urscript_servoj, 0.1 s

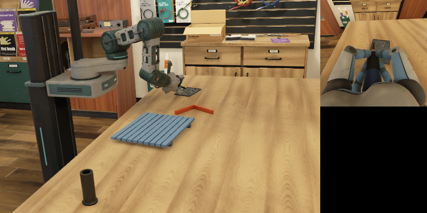R joints -29 56 66 130 -61 13 21, 453 278 830, 8 92 -39, 68 -34 -66, 25, tips 0 -22 155, 21 0 155, 0 21 156, -23 0 156. Torso joints 594. Base. Camera 994 -1666 1400, -30 90 -32, 95 30 -5
servoj([-0.5106, 0.9861, 1.1524, 2.2697, -1.0709, 0.2250, 0.3746])
rq_move(216)
set_thumb([0.000, -0.022, 0.155])
set_index([0.021, 0.000, 0.155])
set_middle([0.000, 0.021, 0.156])
set_ring([-0.023, 0.000, 0.156])
set_torso([0.594])
set_base([0.000, 0.000, 0.0000])

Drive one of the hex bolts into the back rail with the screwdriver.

servoj([-0.5329, 0.9713, 1.1653, 2.2508, -1.0858, 0.1962, 0.3966])
rq_move(239)
set_thumb([-0.001, -0.002, 0.145])
set_index([-0.010, -0.005, 0.135])
set_middle([-0.004, -0.007, 0.139])
set_ring([0.013, -0.005, 0.131])
set_base([0.000, 0.000, -0.0003])
